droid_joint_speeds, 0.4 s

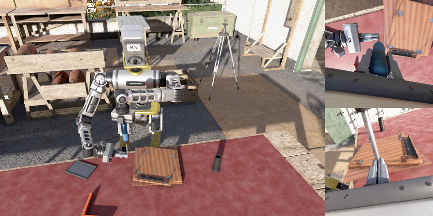R joints 25 26 -30 82 -69 70 -83, 446 -38 80, -2 98 -20, 100 2 0, 1. L joints 101 6 -86 78 -80 97 -121, 445 -28 255, -1 1 -100, 23 97 1, 32. Torso joints 373. Base. Camera 1407 168 1005, -85 0 -53, 0 100 0

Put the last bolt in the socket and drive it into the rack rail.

[0.00, 0.00, 0.00, 0.00, 0.00, 0.00, 0.00, 1.00, -0.05, -0.01, 0.06, 0.01, -0.06, 0.04, -1.24, 0.80, 0.000, 0.000, 0.000, 0.000]
